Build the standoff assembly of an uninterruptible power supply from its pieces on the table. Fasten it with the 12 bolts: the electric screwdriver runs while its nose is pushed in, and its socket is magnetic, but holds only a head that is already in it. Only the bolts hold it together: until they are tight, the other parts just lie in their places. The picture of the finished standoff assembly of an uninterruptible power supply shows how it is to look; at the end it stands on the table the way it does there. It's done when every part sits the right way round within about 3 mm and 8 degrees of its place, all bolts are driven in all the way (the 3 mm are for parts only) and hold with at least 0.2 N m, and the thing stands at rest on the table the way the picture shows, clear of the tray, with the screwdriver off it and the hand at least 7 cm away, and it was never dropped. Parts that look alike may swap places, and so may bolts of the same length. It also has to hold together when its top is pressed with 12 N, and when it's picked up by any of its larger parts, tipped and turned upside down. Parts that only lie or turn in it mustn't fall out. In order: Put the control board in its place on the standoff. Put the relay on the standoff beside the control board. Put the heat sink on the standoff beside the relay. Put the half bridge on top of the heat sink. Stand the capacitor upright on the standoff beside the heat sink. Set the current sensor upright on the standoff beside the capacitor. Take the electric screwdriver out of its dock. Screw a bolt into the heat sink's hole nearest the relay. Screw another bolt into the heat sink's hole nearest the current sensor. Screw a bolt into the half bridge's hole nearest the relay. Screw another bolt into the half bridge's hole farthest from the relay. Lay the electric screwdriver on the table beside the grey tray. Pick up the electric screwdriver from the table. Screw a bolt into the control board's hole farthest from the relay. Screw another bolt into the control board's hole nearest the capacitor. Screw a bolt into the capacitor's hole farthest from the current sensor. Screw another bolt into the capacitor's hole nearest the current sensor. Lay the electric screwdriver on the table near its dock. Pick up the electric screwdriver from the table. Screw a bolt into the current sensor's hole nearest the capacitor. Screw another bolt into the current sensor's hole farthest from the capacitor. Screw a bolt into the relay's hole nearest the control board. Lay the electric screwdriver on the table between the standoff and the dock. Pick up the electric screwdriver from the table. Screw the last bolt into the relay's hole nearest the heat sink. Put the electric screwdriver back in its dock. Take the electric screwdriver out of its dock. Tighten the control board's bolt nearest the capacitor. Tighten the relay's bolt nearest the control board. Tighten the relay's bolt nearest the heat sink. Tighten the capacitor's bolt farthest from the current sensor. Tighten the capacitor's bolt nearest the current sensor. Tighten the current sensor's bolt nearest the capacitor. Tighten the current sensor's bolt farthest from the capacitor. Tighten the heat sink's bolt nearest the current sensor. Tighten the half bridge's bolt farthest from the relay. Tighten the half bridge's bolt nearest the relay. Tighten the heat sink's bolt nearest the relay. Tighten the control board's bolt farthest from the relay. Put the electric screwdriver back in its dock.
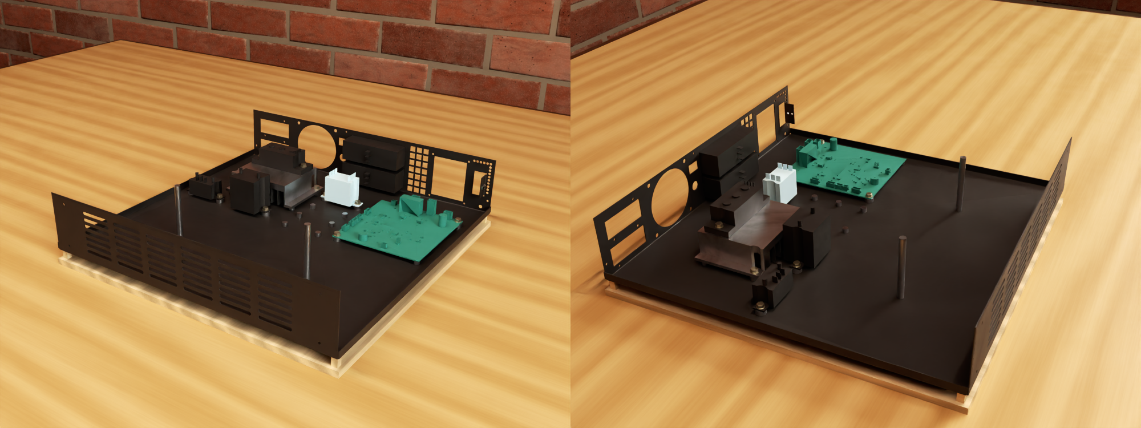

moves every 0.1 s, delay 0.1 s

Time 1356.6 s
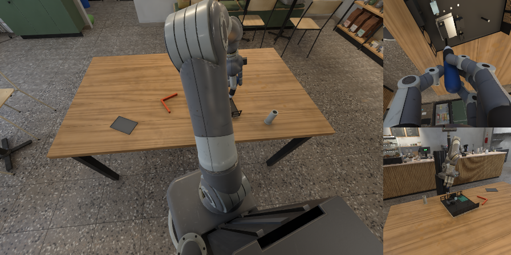C557 R559638413530595502519492598025t500483675i530505673m500532680r470506674e503539326 E478557

hold
hold
hold
hold
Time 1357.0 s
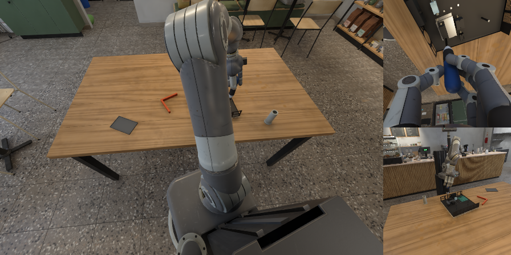C557 R559638413530595502519492598025t500483675i530505673m500532680r470506674e503539326 E478557

hold
hold
hold
hold
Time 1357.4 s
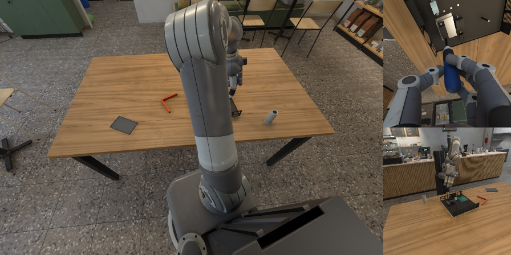C557 R559638413530595502519492598025t500483675i530505673m500532680r470506674e503539326 E478557

hold
hold
hold
hold
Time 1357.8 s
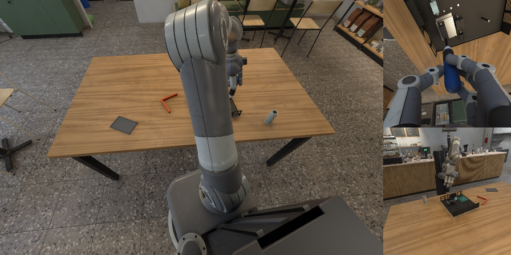C557 R559638413530595502519492598025t500483675i530505673m500532680r470506674e503539326 E478557

hold
hold
hold
hold
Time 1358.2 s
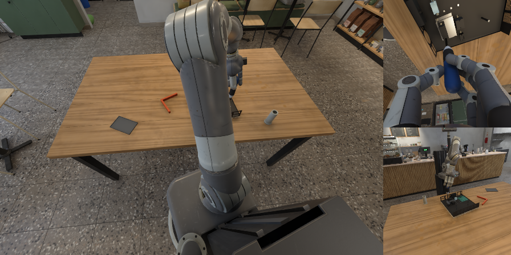C557 R559638413530595502519492598025t500483675i530505673m500532680r470506674e503539326 E478557

hold
hold
hold
hold
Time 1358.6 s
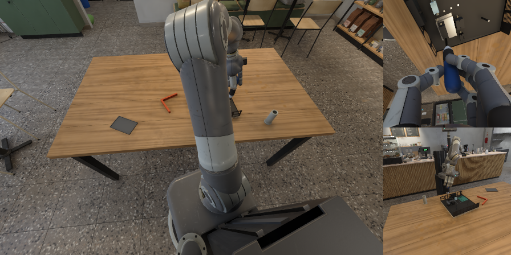C557 R559638413530595502519492598025t500483675i530505673m500532680r470506674e503539326 E478557

hold
hold
hold
hold
